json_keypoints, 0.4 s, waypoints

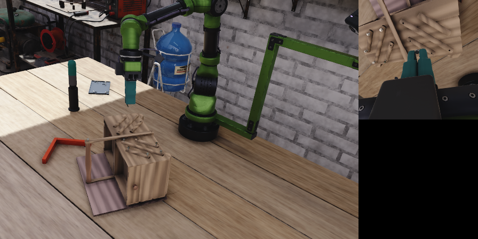R 368 -37 245, 15 20 -97, -53 -81 -25, 6. Camera 1016 626 708, -71 -51 -49, -63 77 12
{"arm": {"points": [350.4, -60.6, 360.9, 375.3, -26.0, 248.0, 361.4, -47.1, 241.5]}}

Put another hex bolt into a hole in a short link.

{"arm": {"points": [356.0, 10.3, 336.4, 389.7, 29.9, 222.4, 386.1, 10.3, 219.8]}}
